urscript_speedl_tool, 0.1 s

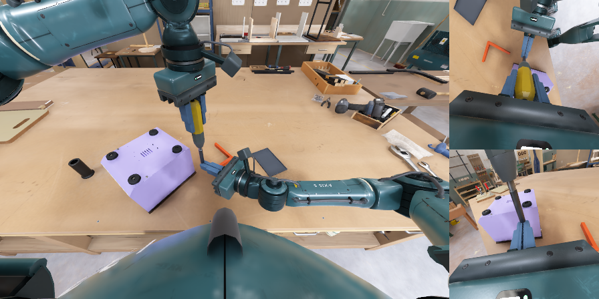R -59 364 282, -82 19 55, 56 1 83, 1. L -67 207 287, 0 100 1, -56 0 -83, 29. Base. Head 0 46. Camera 546, 0 72 69, 100 0 0

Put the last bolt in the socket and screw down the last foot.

speedl(in_tool([0.000, 0.000, 0.000, 0.00, 0.00, 0.00]), a=5) # right
rq_move(255) # right
speedl(in_tool([0.000, 0.000, 0.000, 0.00, 0.00, 0.00]), a=5) # left
rq_move(255) # left
set_base([0.000, 0.000, 0.00])
set_head([0.00, 0.00])
